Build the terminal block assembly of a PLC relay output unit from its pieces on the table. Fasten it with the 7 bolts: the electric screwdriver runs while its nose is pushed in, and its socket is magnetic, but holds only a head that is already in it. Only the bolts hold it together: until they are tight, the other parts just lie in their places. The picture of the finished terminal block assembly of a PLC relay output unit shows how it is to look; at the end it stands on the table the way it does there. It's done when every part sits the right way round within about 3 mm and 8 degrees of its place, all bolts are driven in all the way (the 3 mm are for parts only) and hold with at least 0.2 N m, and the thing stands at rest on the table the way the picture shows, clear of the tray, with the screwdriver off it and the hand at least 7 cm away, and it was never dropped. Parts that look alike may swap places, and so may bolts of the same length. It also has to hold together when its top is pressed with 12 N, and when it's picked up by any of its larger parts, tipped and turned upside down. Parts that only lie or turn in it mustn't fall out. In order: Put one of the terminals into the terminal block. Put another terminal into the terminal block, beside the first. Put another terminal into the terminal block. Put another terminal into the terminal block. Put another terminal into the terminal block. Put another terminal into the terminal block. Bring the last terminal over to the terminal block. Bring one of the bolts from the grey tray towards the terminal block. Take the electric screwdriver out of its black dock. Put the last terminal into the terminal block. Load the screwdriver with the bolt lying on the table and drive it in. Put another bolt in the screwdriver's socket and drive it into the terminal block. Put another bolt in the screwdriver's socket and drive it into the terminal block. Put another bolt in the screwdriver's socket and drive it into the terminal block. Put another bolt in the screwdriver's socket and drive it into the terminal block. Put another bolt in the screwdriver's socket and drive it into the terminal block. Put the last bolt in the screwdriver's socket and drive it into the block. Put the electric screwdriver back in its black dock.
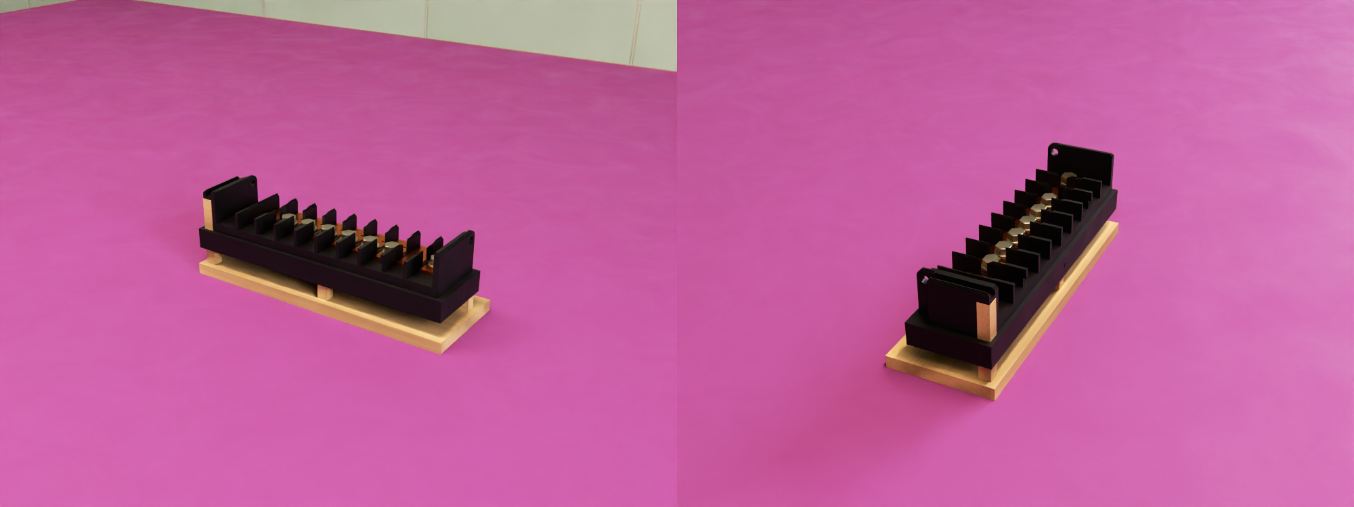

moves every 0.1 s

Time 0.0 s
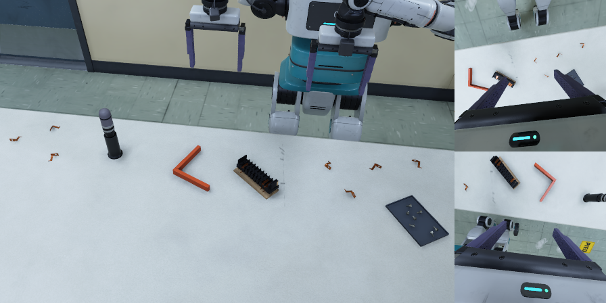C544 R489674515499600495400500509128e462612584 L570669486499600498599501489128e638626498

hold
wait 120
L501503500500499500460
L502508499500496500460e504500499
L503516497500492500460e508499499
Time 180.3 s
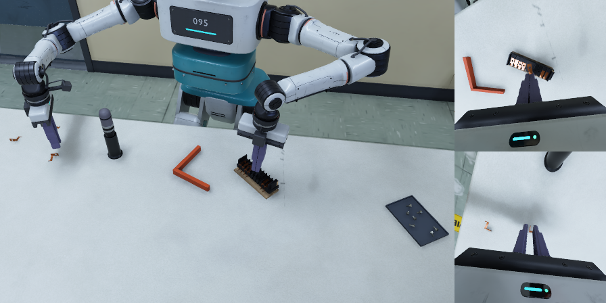C544 R359732494505600501526499403014e356677566 L519723464492600500592507461000e590648490

L483501501497535496500
L487505501497529496500
L490508500498522497500e485497491
L494511501499514498500
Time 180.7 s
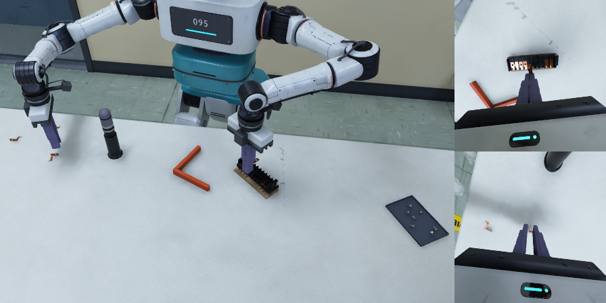C544 R359732494505600501526499403014e356677566 L514725463498600499569501428000e582647485

L497512501500507499500
L498511501
L499508501
L500504501
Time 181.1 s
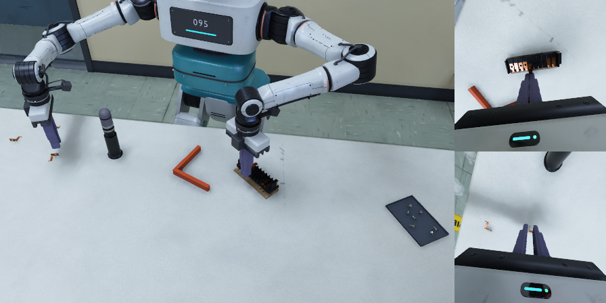C544 R359732493505600501526499403014e356677566 L513730463498600499566501425000e580648483

hold
L500501500
hold
hold
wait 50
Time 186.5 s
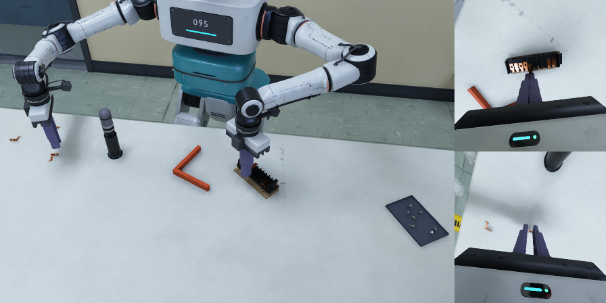C544 R359732493505600501526499403014e356677566 L513730463498600499566501425000e580648483

R499503500500502500500 L501501500499501501500
R499507500500503500500 L501503500
R499513499500504501500 L500504500
R499518499500505501500 L500504499
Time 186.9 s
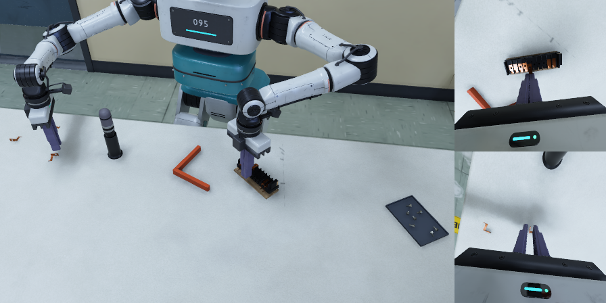C544 R359735493505600501522499402014e356678566 L514731463497600498566501425000e581649484

R499519500500504500500 L500503499
R499516500500502500500 L500503500
R499512500 L499502501
R500507500
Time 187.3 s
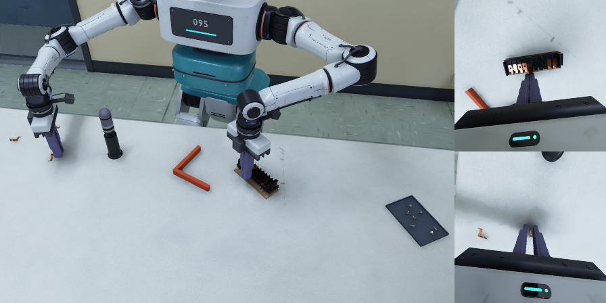C544 R359742493505600501518500402014e357681566 L514732463497600498566501425000e581649484

R500503500 L500500500
L501500499
L501501499
L500503500
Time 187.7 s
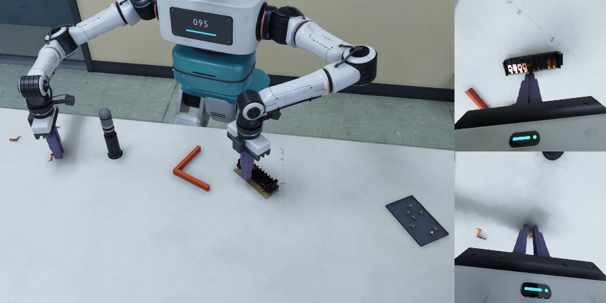C544 R359743493505600501518500402014e357681566 L514733463497600498566501425000e581649484

L500505501
L500505501
L500505500
L500505500
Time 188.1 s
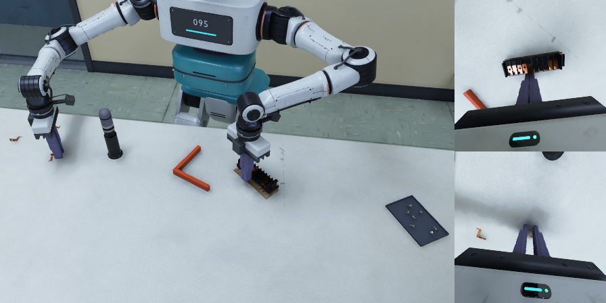C544 R359743493505600501518500402014e357681566 L514734463497600498566501425000e581650483

L500504501
hold
L500501500
L501501499
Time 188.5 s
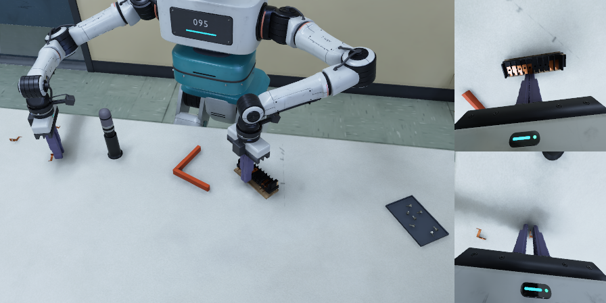C544 R359743493505600501518500402014e357681566 L514736463497600498566501425000e581651483

hold
L500501500
L500502501
L500502501
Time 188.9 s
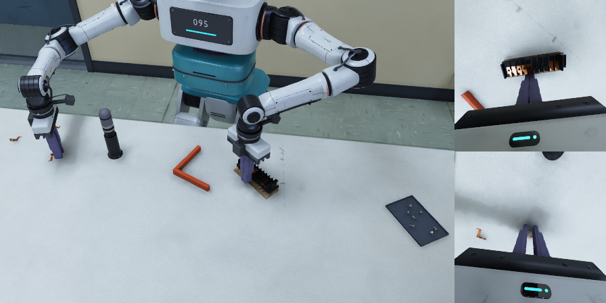C544 R359743493505600501518500402014e357681566 L514736463497600498566501425000e581651483

hold
hold
R500500500500500500486
hold
hold
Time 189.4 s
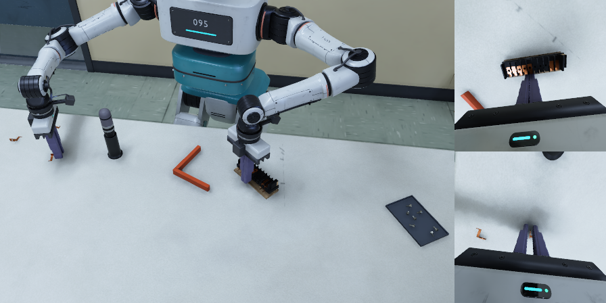C544 R359743493505600501518500402013e357681566 L514737463497600498566501425000e581651483

hold
hold
hold
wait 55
L500501500500500500514
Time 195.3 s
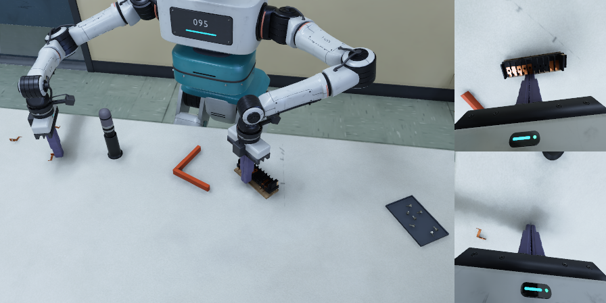C544 R359743493505600501518500402001e357681566 L514737463497600498566501425000e581651483

L500501500500500500508
hold
hold
hold
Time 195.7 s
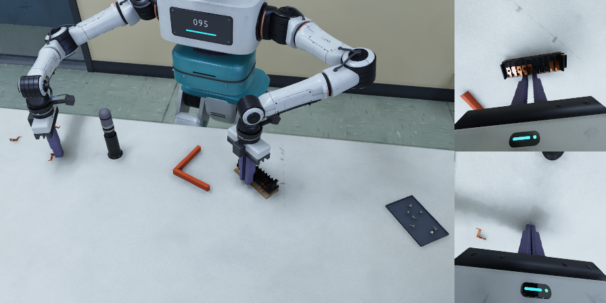C544 R359743493505600501518500402001e357681566 L514737463497600498566501425006e581651483

hold
R500499500 L500499500
R500496500 L500498499
R500491499 L499495498
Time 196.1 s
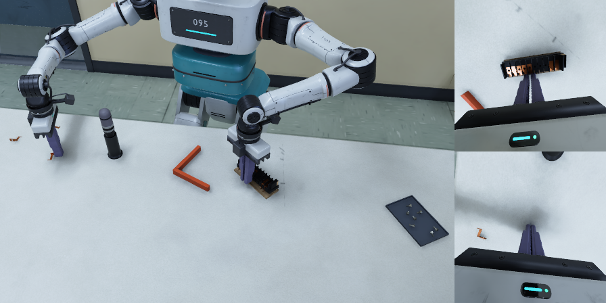C544 R359742493505600501518500402001e357681566 L514736463497600498566501425006e581651483

R500483499 L496490496500499501500
R502474499500499500500 L493484495501496501500
R504466498499496499500 L490481496503490501500
R508461496498491499500e497482496 L488481498504483501506
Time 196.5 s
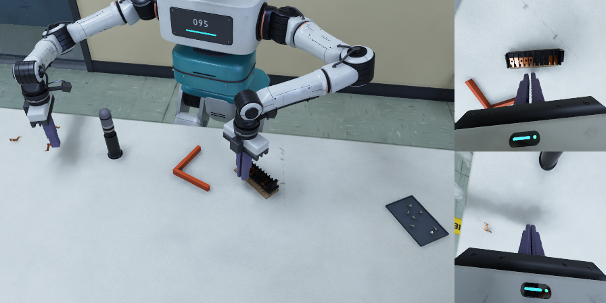C544 R360729492505600499522498403001e356677565 L510729462496600501574504433006e579649483

R513460496497483499500e495476498 L485483499506476501500
R518462495495475498500 L485486500509470501500
R521465493493469498500 L485489501511466501500e490496496
R524467491491466499500e497484500 L485489501511464500500
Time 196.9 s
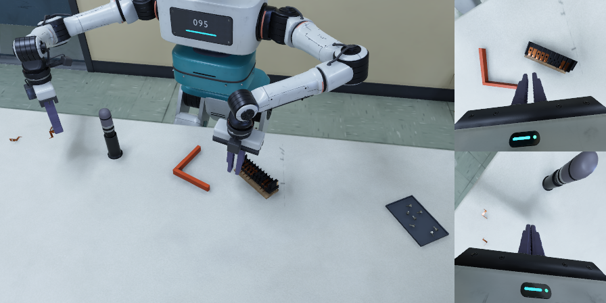C544 R368713489508599493559489420001e355669564 L502723463492599512596511475012e574647480

R526470491491465500500 L484488501512464498500
R528474491490465501500 L483489501513464497500
R531483490490465502500 L483490501513465496500
R533489488489465503500 L483490501513465495500
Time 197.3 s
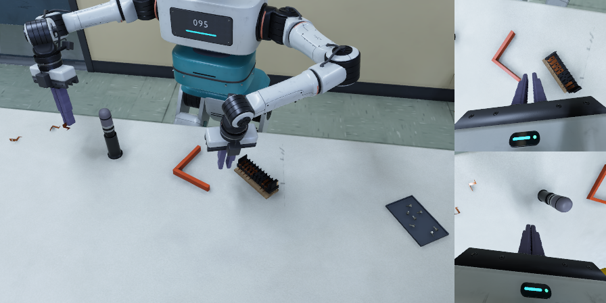C544 R381703483512598483592483465001e354665563 L493717464486596525595505531012e568646478

R535495486488465504500 L483490501514465493500
R537499484488466505500e503502493 L482490502515466492500e483496495
R539499485488466506500 L482489503515467491500
R540498487487466507500 L483488503516467490500
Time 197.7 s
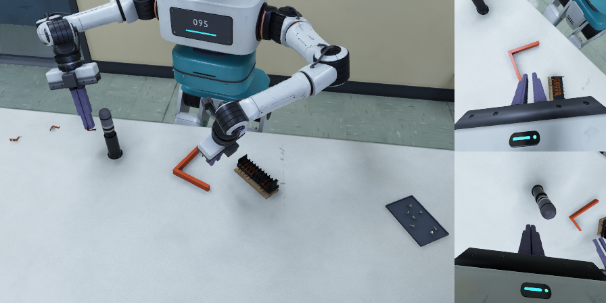C544 R399701475515595472598491519001e356666560 L483711465482590539565482573012e561645476

R541500487486467508500 L483489503516468489500
R542500487486467509500 L483490502517469487500
R542500488486468510500 L483489502517469486500e481497497
R541500488485469511500 L484488501517470486500
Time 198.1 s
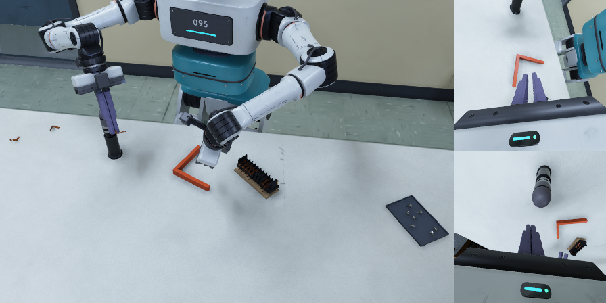C544 R418700469517590460576514564001e359669554 L474706464477582552519451585012e553644474

R540499489484469512500 L484488500518471485500
R539499488484469513500 L484491501518473484500
R537502487484470514500 L483496503515478486500
R537506488484471515500 L484500505511484489500
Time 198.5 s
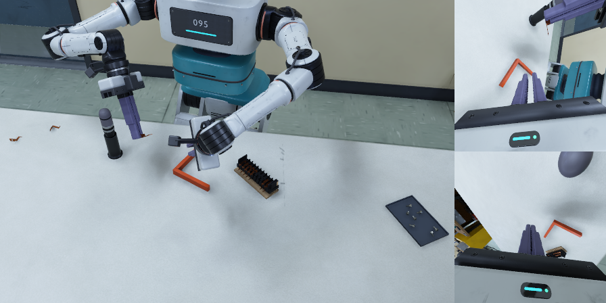C544 R435700464520584449539541583001e363671547 L467704463473574561479433572012e544645473

R537512489483472516500 L487503506507490493500
R535515489483473516500 L490505505504494496500
R530516490485476514500 L492506505
R524514491487481512500 L494506504
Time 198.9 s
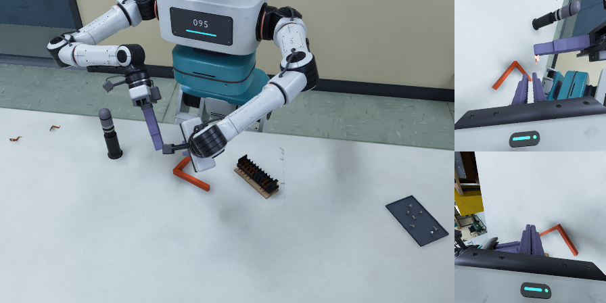C544 R452707459524574438489566574001e368674542 L462706465472571564467430563012e541647473

R517510494491487509500
R511506497495493505500 L499501501
R505503499497497502500
R501501500499499500500
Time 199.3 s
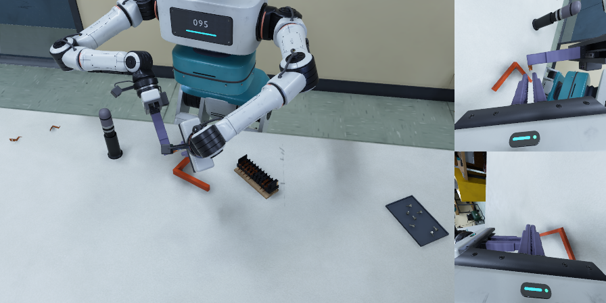C544 R457709458526571434476571567001e370676540 L461707466472572564467430564012e540647473

hold
hold
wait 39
L500501501
L500501502
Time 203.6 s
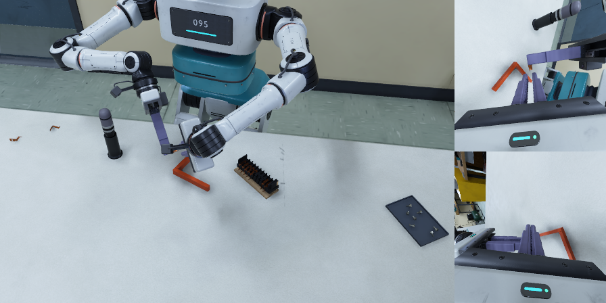C544 R457709458526571434477570567001e370676540 L461707466472572564467430564012e541647473

L499503502
L497504503
L496504504
L496504503501500499500
